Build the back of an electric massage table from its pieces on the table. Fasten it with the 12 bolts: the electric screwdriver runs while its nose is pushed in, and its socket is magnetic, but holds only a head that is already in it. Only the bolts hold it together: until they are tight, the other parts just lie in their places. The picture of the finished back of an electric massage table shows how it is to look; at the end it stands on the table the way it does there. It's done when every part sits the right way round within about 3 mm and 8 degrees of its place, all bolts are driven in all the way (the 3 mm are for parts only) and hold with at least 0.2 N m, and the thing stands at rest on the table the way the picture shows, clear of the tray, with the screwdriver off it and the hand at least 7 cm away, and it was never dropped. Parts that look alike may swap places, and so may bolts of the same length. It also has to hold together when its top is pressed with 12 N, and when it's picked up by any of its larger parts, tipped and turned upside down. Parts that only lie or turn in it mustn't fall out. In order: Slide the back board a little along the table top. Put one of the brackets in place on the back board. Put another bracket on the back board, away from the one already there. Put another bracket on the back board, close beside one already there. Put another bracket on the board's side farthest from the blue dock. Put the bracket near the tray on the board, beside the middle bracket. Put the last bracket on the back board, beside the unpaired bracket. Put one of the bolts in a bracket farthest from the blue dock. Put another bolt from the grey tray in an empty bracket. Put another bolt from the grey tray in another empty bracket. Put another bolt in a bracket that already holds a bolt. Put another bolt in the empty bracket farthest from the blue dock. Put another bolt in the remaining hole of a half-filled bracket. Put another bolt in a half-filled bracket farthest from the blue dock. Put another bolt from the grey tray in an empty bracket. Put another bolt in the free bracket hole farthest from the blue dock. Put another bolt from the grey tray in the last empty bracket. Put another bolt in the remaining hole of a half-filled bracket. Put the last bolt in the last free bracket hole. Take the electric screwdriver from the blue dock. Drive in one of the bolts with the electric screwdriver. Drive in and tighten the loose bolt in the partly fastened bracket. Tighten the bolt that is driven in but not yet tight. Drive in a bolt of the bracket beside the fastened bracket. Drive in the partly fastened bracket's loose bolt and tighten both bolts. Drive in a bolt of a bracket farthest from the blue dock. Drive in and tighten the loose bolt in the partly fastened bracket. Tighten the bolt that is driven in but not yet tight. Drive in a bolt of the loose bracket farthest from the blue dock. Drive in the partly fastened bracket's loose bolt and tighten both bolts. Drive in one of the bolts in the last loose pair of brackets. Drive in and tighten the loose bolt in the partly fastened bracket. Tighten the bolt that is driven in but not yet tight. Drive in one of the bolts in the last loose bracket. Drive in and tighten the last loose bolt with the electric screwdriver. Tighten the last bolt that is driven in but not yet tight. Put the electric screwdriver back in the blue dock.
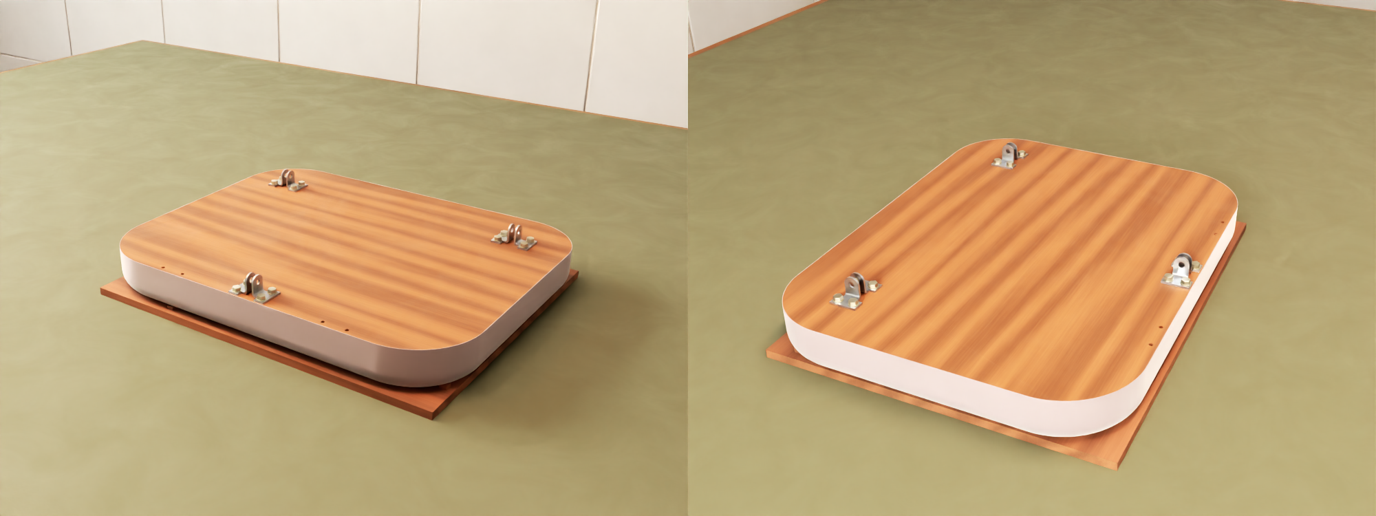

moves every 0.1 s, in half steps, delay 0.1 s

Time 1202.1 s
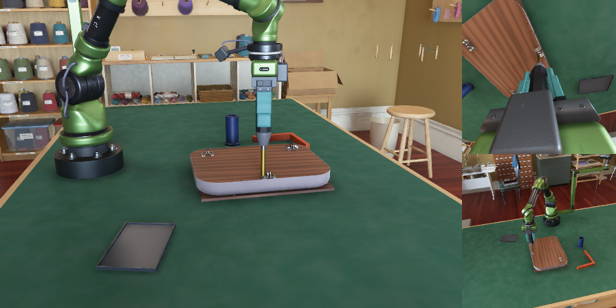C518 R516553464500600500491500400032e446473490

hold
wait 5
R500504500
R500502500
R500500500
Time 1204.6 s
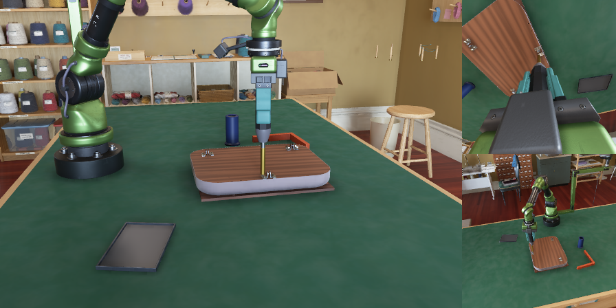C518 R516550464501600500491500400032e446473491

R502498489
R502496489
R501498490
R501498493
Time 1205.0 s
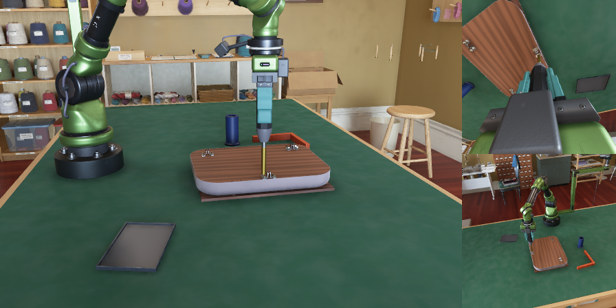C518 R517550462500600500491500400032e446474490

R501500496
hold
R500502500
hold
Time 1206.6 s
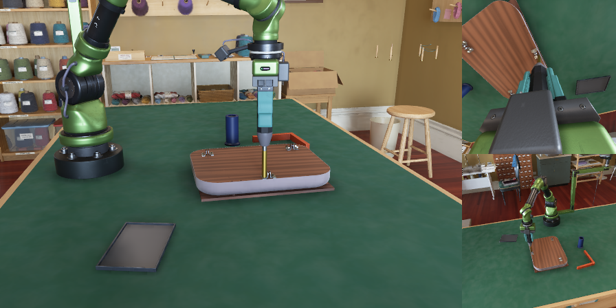C518 R517552461501600500491500400032e447474489

R500508500
hold
hold
R499508499
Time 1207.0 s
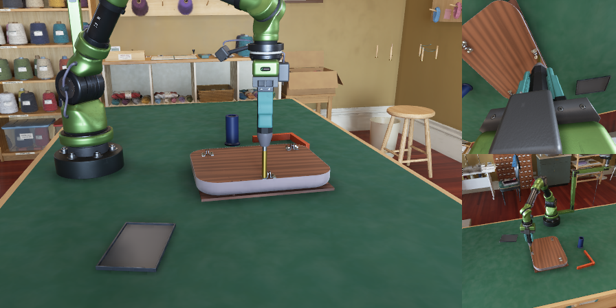C518 R517552461501600500491500400032e447474489

hold
R500508500
hold
hold
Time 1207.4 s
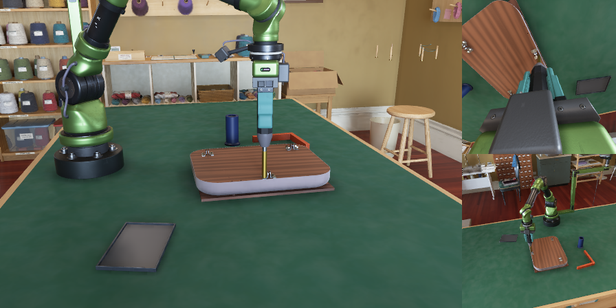C518 R517552461501600500491500400032e447474489

R499508499
hold
hold
hold
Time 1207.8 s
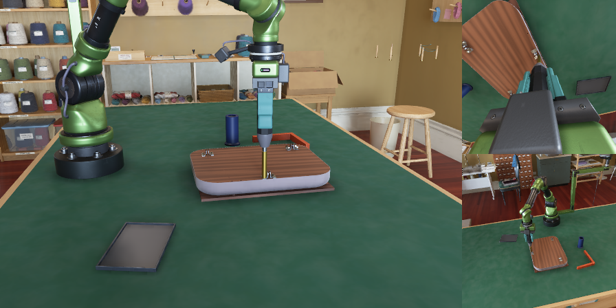C518 R517553461501600500491500400032e447474489

hold
hold
hold
hold
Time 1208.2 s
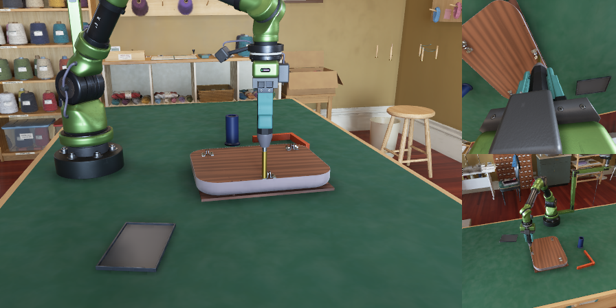C518 R517553461501600500491500400032e447474489

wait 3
R500506500
R500502500
R500500500
R500500500
R500500500
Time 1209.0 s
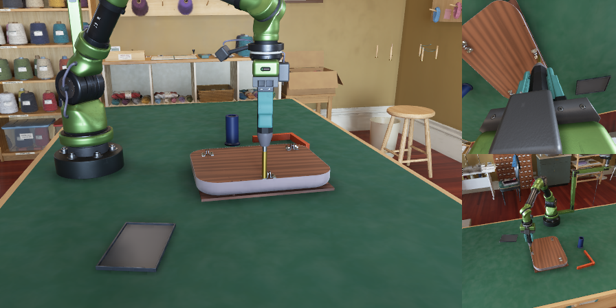C518 R517552461500600500491500400032e447474489

R500500500
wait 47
R500494500
R501486501
R500470503
R500456506
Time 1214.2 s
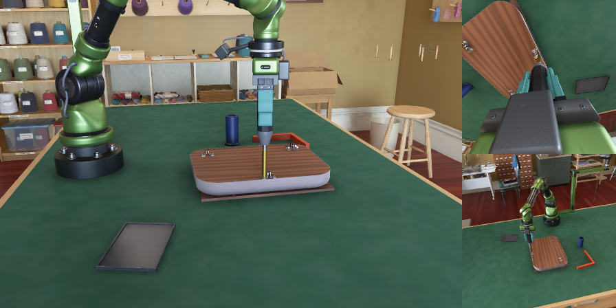C518 R517549462500600500491500400032e446474490

R508450518
R523448540
R534454563
R539464576
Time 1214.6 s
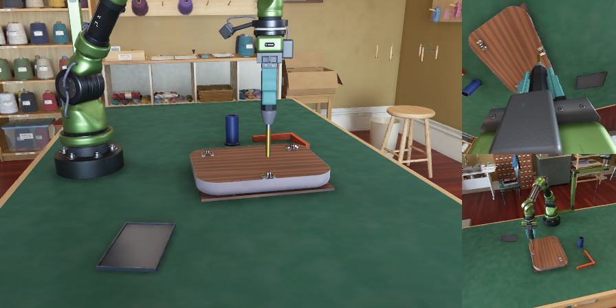C518 R521539469500600500491500400032e447473493

R543474584
R544480588
R544486591
R544492591
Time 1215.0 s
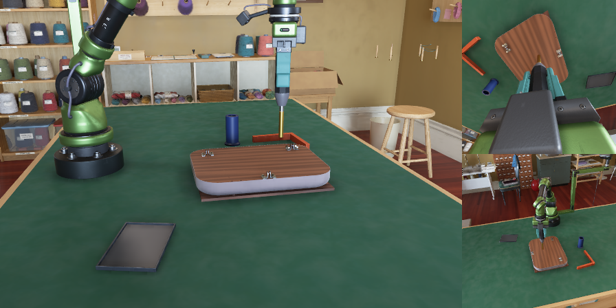C518 R530535488500600500491500400032e453476499

R543498587
R538502580
R533506568
R531512558
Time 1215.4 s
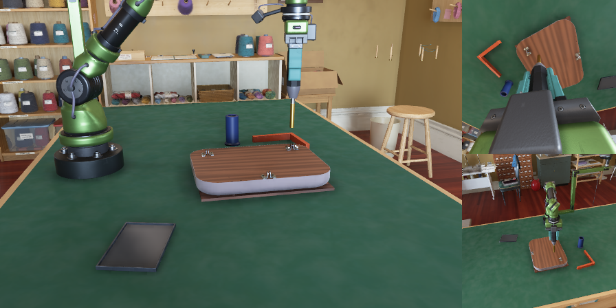C518 R539536505500600500491500400032e461482505

R526518543
R519522530
R509522517
R505520507
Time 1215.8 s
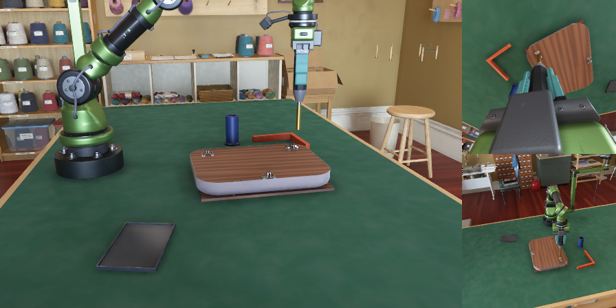C518 R543540512500600500491500400032e465486508

R501512501
R500504500
hold
hold
hold
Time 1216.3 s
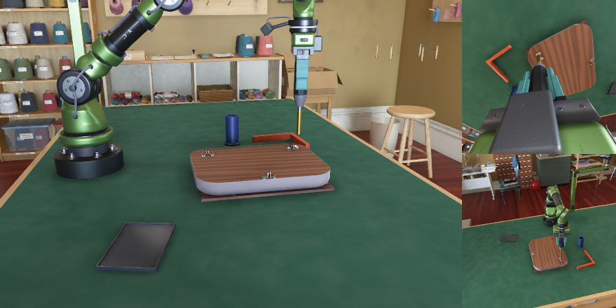C518 R543542513500600500491500400032e465486508

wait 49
R499500501
R496504502
R493508502
R487508502
R483508504e484484491
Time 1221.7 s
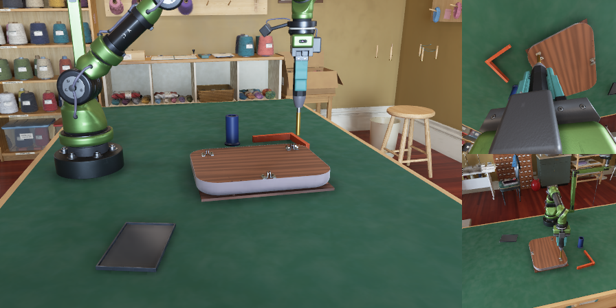C518 R542544513500600500491500400032e464484508

R480508504
R479508503
R480508504
R483508504
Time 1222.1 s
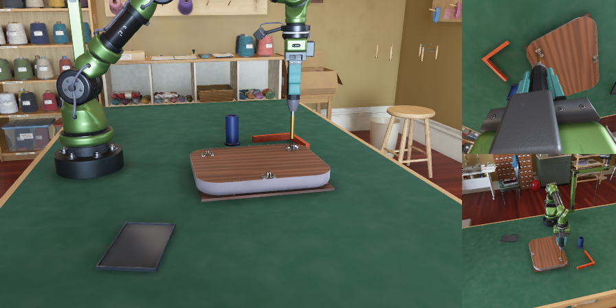C518 R538546514501600500491500400032e460481507

R487510502
R492508500
R496506499
R499506499
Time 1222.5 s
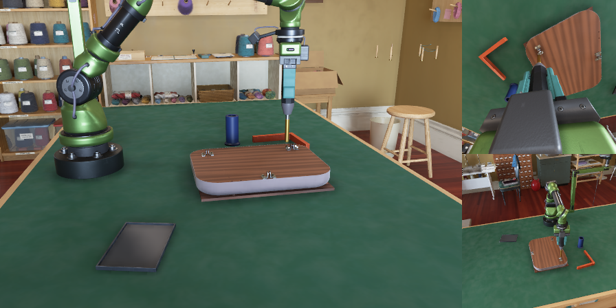C518 R535548514500600500491500400032e459480507

R501506499
R501508501
R500506500
R500502500
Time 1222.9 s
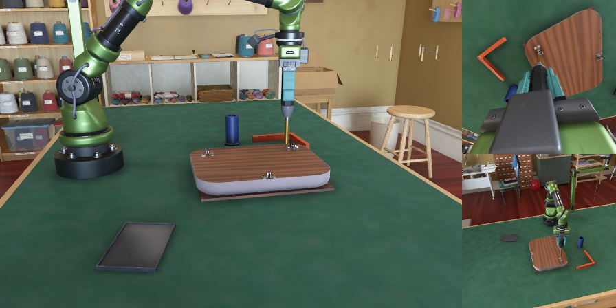C518 R536550514500600500491500400032e459480507

R501500499
R501502501
hold
R500502500
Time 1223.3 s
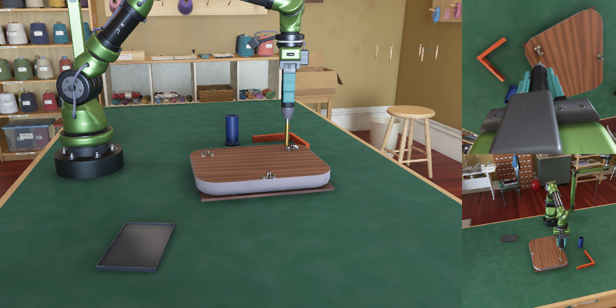C518 R536551514500600500491500400032e459480507

hold
hold
R499500499
hold
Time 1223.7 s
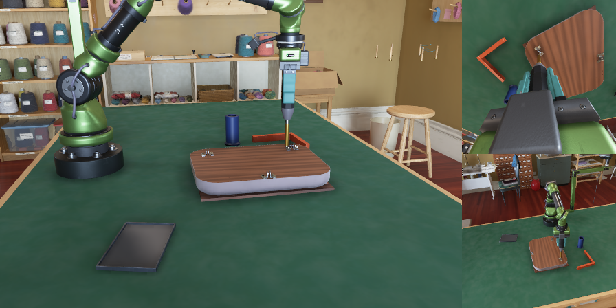C518 R536551514500600500491500400032e459480506

hold
hold
hold
R501500499
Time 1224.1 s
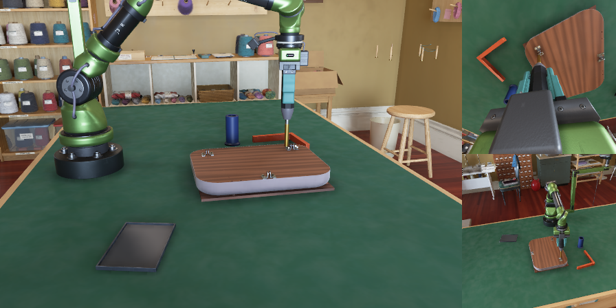C518 R536551514500600500491500400032e459480506

hold
hold
hold
hold
R500500497
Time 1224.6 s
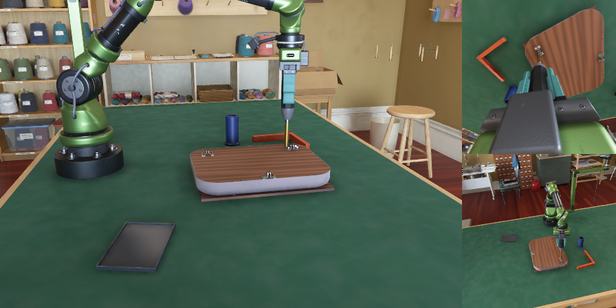C518 R536551514500600501491501400032e459480506

R501500496
hold
hold
hold
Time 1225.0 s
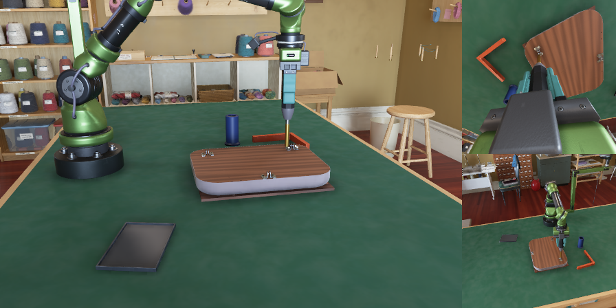C518 R536551513500600500491500400032e459480506

hold
hold
R501498499
hold
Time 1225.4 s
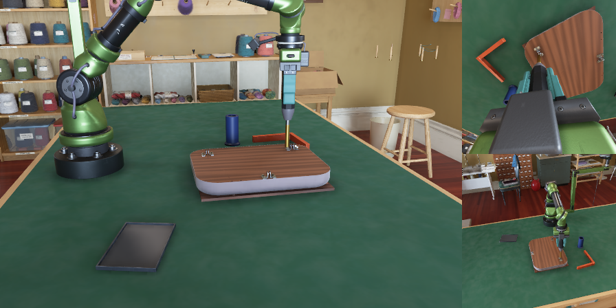C518 R536551513500600500491500400032e459480506

R500500500
hold
hold
hold
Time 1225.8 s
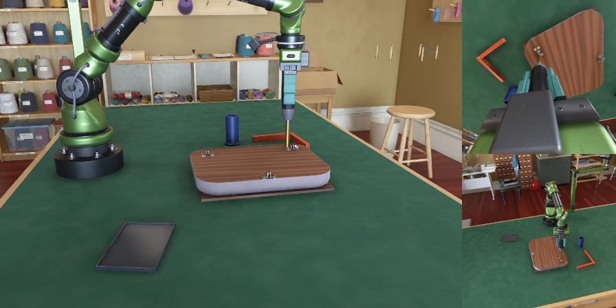C518 R536551513500600500491501400032e459480506

hold
hold
hold
hold
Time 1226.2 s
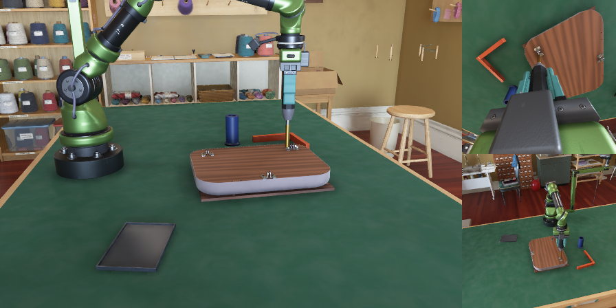C518 R536551513501600500491500400032e459480506

R500500500
hold
R500502500
R500504500
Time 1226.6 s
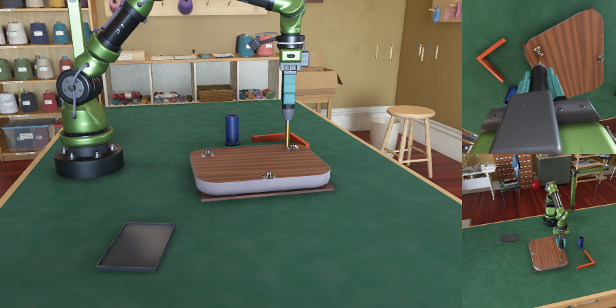C518 R536551514500600500491500400032e459480506

R500506500
R500508500
R500508500
hold
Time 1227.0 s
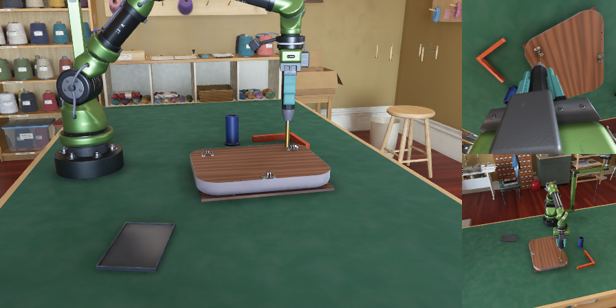C518 R536552514500600500491500400032e460481506

hold
R499508499
hold
hold
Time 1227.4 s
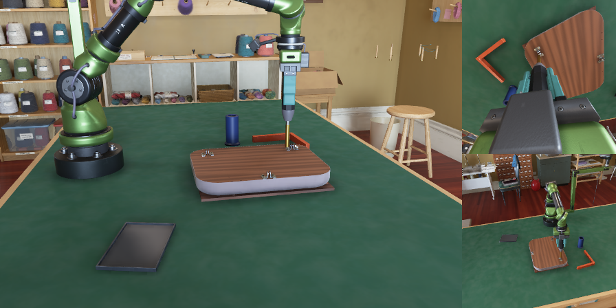C518 R536552514501600500491500400032e459480506

hold
R500508500
hold
hold
